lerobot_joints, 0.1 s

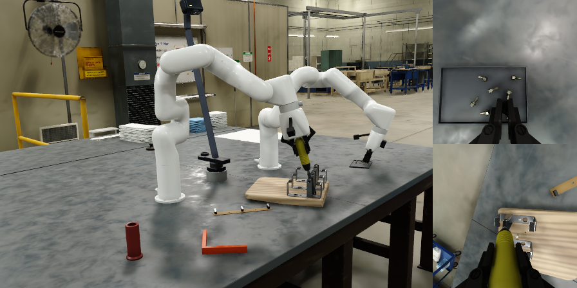R joints 16 3 18 120 -5 41 102, 509 -35 220, 25 12 -96, -87 -42 -28, 33. L joints -59 39 20 96 -22 68 170, 419 701 32, -32 -11 -94, -32 95 0, 9. Camera 1361 -1286 538, -71 68 -19, 69 72 -4
{"right_j1.pos": 15.8, "right_j2.pos": 3.1, "right_j3.pos": 18.5, "right_j4.pos": 120.1, "right_j5.pos": -5.0, "right_j6.pos": 41.3, "right_j7.pos": 101.8, "right_grip.pos": 37, "left_j1.pos": -59.4, "left_j2.pos": 39.3, "left_j3.pos": 20.4, "left_j4.pos": 95.7, "left_j5.pos": -22.1, "left_j6.pos": 67.9, "left_j7.pos": 169.5, "left_grip.pos": 10}

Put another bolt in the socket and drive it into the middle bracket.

{"right_j1.pos": 15.8, "right_j2.pos": 3.0, "right_j3.pos": 18.5, "right_j4.pos": 120.0, "right_j5.pos": -5.0, "right_j6.pos": 41.4, "right_j7.pos": 101.8, "right_grip.pos": 0, "left_j1.pos": -59.4, "left_j2.pos": 39.2, "left_j3.pos": 20.4, "left_j4.pos": 95.7, "left_j5.pos": -22.1, "left_j6.pos": 68.0, "left_j7.pos": 169.5, "left_grip.pos": 6}
